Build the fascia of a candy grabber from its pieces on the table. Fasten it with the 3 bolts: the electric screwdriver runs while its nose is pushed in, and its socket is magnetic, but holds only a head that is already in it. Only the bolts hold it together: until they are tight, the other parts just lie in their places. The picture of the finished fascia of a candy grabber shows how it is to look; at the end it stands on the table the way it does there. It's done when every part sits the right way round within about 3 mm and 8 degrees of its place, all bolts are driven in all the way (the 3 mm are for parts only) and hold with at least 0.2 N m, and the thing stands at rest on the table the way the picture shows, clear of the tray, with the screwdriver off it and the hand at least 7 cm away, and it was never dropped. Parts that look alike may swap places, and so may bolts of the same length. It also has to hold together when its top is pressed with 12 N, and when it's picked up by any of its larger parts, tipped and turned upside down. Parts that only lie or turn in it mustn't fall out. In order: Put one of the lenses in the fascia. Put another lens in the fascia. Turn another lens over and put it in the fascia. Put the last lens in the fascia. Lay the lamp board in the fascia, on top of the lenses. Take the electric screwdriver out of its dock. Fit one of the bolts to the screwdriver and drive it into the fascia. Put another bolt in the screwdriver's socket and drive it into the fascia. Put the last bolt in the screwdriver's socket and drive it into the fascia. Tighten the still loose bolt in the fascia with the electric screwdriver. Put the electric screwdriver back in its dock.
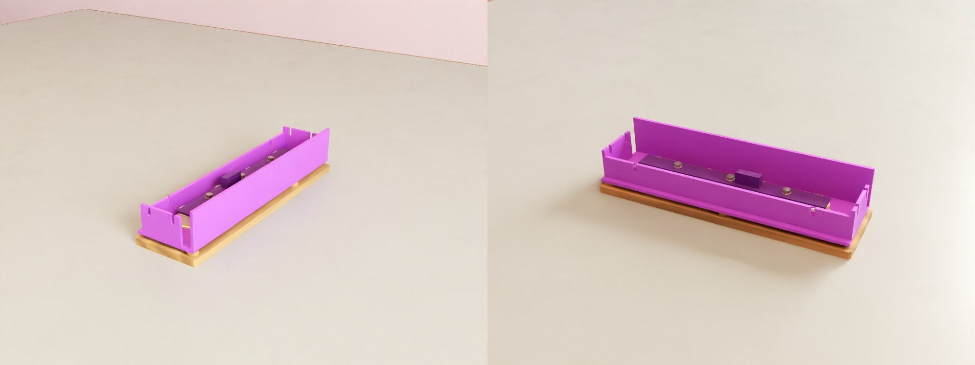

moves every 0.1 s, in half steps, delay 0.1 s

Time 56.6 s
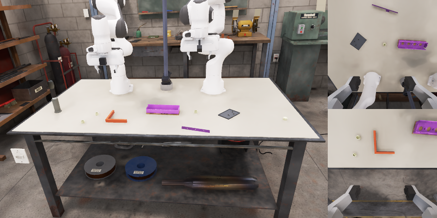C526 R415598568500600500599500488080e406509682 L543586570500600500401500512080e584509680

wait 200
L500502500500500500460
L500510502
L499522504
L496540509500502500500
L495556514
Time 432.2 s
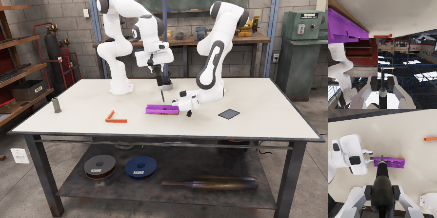C526 R485600566514599497403514519035e418513665 L504647566403523512488500401018e589534609

R497504511500500498500 L515498500495504497500
R493508522 L526498506490508492500
R488514536499500496500 L541502515484516485500
R486522551499502496500 L557504521474524480500
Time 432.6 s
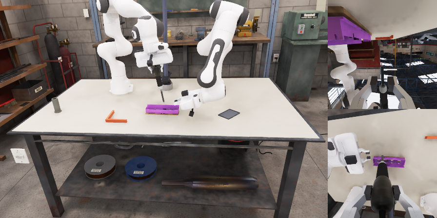C526 R484602571516599496403516519035e417512669 L509647567406529517481494402018e589531612

R483530564497502497500 L570502524467532475500
R482534566497500497500 L580502523464536470500
R482538560499498496500 L587502517463536466500
R487542547501500498500 L594502512462538464500
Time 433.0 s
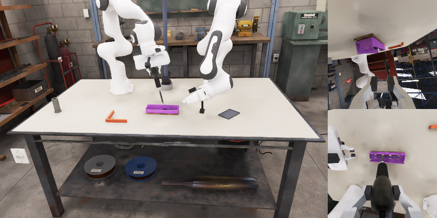C526 R480611586519598494404520518035e414510678 L529648572422557528451474417018e587523622

R491538531 L598498506462538464500
R494528516500500500500 L603496499465536466500
R497520505 L605496492467536465500
R500512500 L606492486468534465500
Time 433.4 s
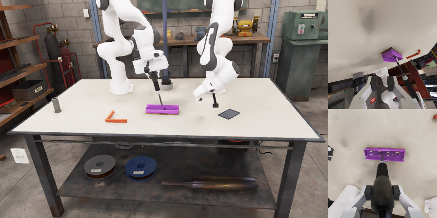C526 R479617589520598494404520519035e414510678 L548647571444578528428470438018e585516633

L604486480468532465500
L601480475471532466500
L598476473473532466500
L598470469473530467500
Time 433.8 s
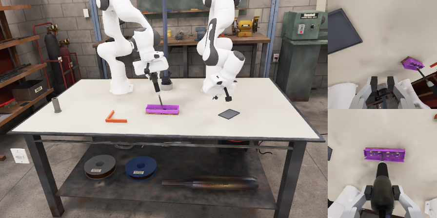C526 R479617588519598494404520519035e414510678 L572642566474595517408480466018e584513641

R500498500500500498500 L597468466473528467500
L589468468476526471500
L575470471481522474500
L556474476484516479500
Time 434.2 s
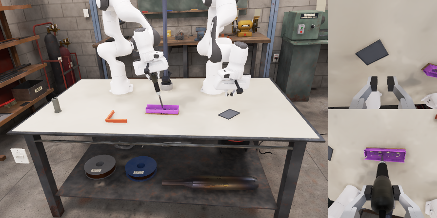C526 R479617588520598494404521519035e414510678 L588636560493600506401494484018e584511647

L536480481488512486500
L520488489494506491500
L509496496
L502500500500500498500
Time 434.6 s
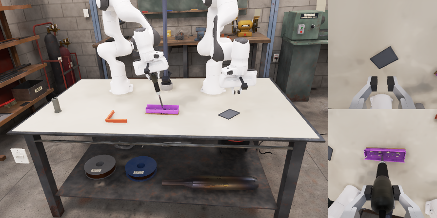C526 R479617588520598494404521519035e414510678 L593634557500600501401500490018e584510648

hold
hold
hold
L500500500
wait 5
R498500500
R498504499
R498508499
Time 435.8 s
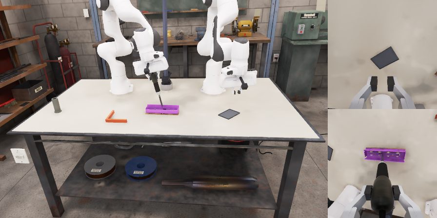C526 R479618588520598494404521519035e414510678 L594634557500600501401500490018e584510648

R498510499
R500510498
R500506498
R500504500
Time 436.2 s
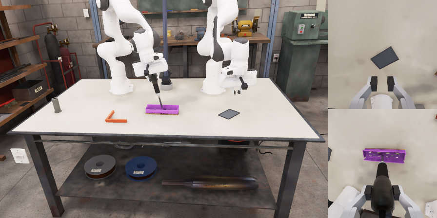C526 R478620588520598494404521519035e415510676 L594634557500600501401500490018e584510648

hold
R500502500
R500502500
hold
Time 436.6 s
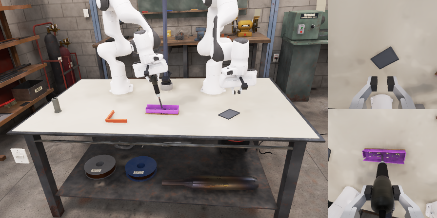C526 R478621588520598494404521519035e415510676 L594634557500600501401500490018e584510648

R498502500
R496502501
hold
R496502501
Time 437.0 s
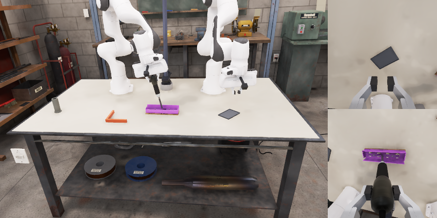C526 R478621588521598494404521519035e415510676 L594634557500600501401500490018e584510648

hold
hold
hold
R502496500500500502500
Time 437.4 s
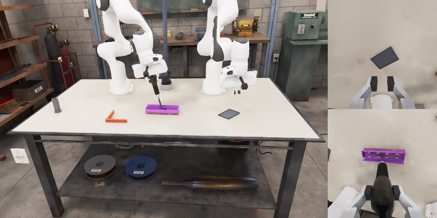C526 R477621588521598494404521519035e415510676 L594634557500600501401500490018e584510648

hold
R502498500
R500500500
hold
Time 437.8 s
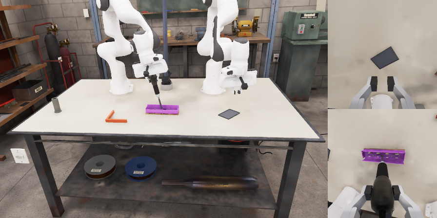C526 R478621588520598494404521519035e415510676 L594634557500600501401500490018e584510648

hold
hold
hold
hold
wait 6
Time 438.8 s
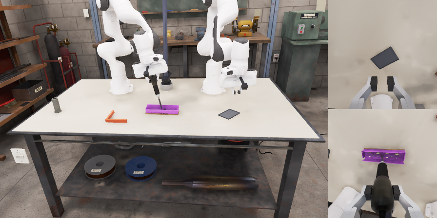C526 R478621588520598494404521519035e415510676 L594634557500600501401500490018e584510648

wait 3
R504498499500500502500
R508498498501500506500
R516498498500500510500
R520498497501500512500
R524496496501500514500
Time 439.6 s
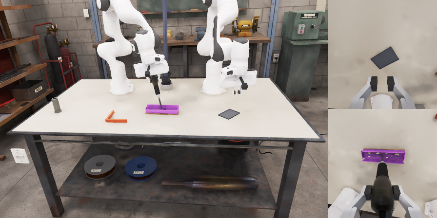C526 R480621588515599495403515519035e416511673 L594634557500600501401500490018e584510648

R524496496503500514500
R524498496503500514500
R522498497501500512500
R518498498500498510500
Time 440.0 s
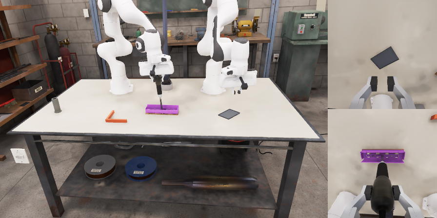C526 R486621587503600497402503520035e419512669 L593634557500600501401500490018e584510648

R514500497501498506500
R508500498500500502500
hold
hold
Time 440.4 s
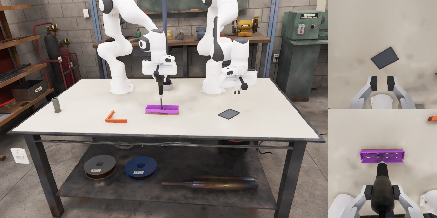C526 R487621586499600498402500519035e420513667 L594634557500600501401500490018e584510648

hold
hold
hold
hold
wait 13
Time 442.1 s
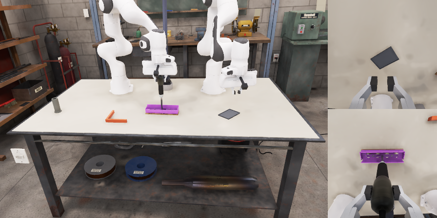C526 R487621586499600498402500519035e420513667 L594634557500600501401500490018e584510648

hold
hold
hold
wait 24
R501504498
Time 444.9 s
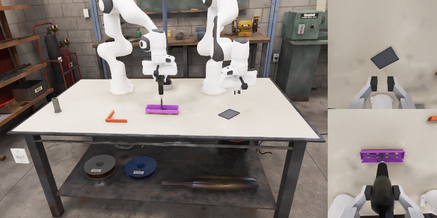C526 R487621586499600498402500519035e420513667 L594634557500600501401500490018e584510648

R501506498
R500508498
R500508500
R500510500
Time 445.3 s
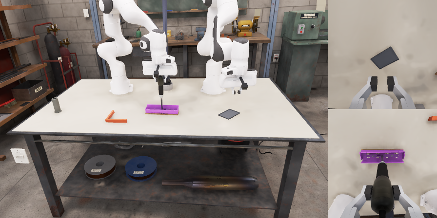C526 R487622586499600498402499519035e420513667 L594634557500600501401500490018e584510648

R500510500
R500510500
R500510500
R500512500
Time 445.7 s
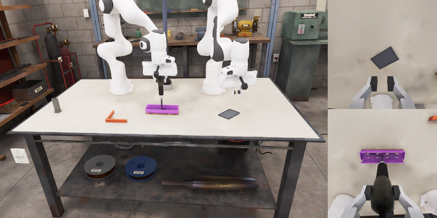C526 R488622586499600498402499519035e421513667 L594634557500600501401500490018e584510648

R500512500
R500514500
R500516500
R500516500
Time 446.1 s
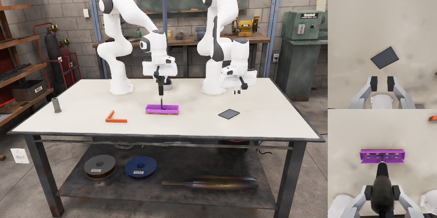C526 R488622586499600498402499519035e421514666 L594634557500600501401500490018e584510648

R500518500
R500520500
hold
R499522502
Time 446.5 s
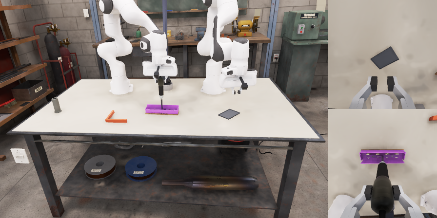C526 R488622586499600499402499519035e421514666 L594634557500600501401500490018e584510648

hold
hold
hold
hold
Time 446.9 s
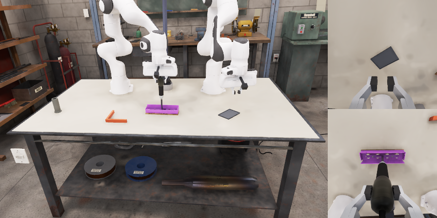C526 R488623586499600498402499519035e421514666 L594634557500600501401500490018e584510648

hold
hold
hold
hold
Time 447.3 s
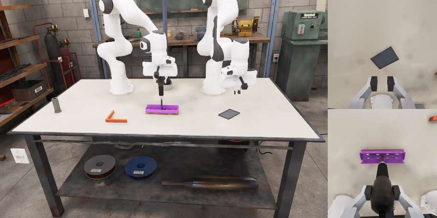C526 R488623586499600498402499519035e421514666 L594634557500600501401500490018e584510648

hold
hold
hold
R499518502500500498500
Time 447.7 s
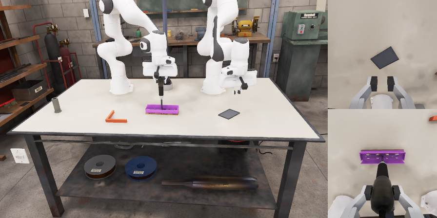C526 R488623586499600498402499519035e421514666 L594634557500600501401500490018e584510648

hold
hold
hold
hold
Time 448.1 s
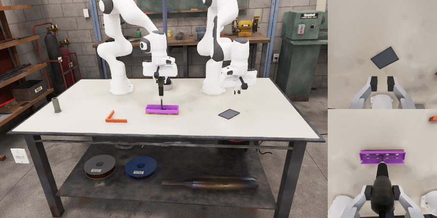C526 R488623586499600498402499518035e421514666 L594634557500600501401500490018e584510648

hold
hold
hold
hold
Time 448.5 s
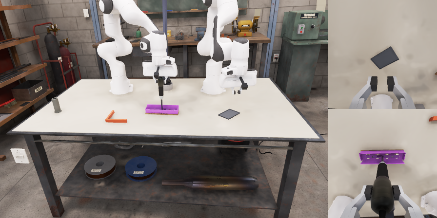C526 R488623586499600498402499519035e421514666 L594634557500600501401500490018e584510648

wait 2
R499514502
R499510502
R499506502
R495502503499500496500
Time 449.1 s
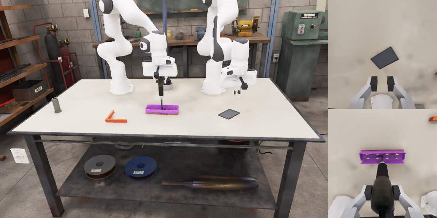C526 R487623586499600497402499519035e421514666 L594634557500600501401500490018e584510648

R487498505498500492500
R479500505499500486500
R471502507498500482500
R465504509499500478500
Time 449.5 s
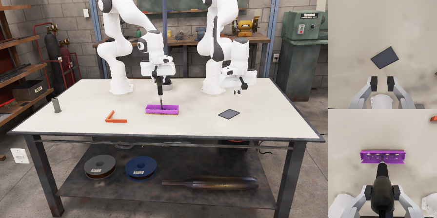C526 R484622587507600496402507518035e418512671 L594634557500600501401500490018e584510648

R461506510498502476500
R457510509498502474500
R456512507496500474500
R458514506496500476500
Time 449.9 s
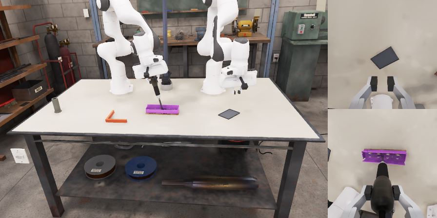C526 R476623589527596493406528518035e414510677 L594634557500600501401500490018e584510648

R460514506497502478500
R465512507497502480500
R470510505499500486500
R480502503498500492500
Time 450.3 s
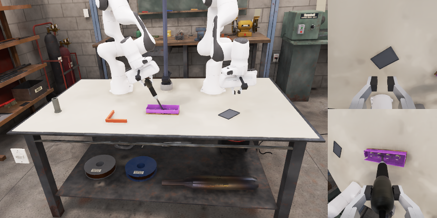C526 R468626590544589489412545517035e413509678 L593634557500600501401500490018e584510648

R490496502499500496500
R496492501
hold
R500494500
